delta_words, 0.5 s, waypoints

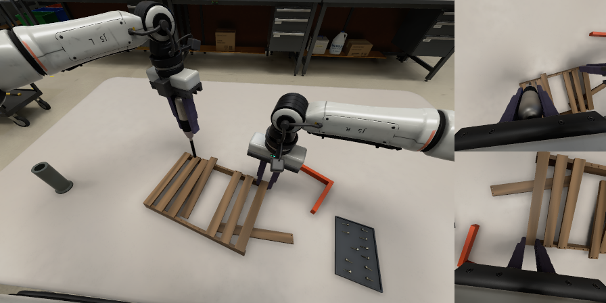R 113 474 305, -3 100 4, -91 -4 42, 24. L -114 352 420, 9 100 0, 85 -8 -52, 37. Base. Head 6 48. Camera 511, 0 74 67, 100 0 0

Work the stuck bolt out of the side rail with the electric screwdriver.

R right 12 down 21 near 8 tipnear 2 cw 1 tipright 2 close 24 L left 17 away 7 tipnear 2 ccw 2 tipright 4 close 37 B500500500
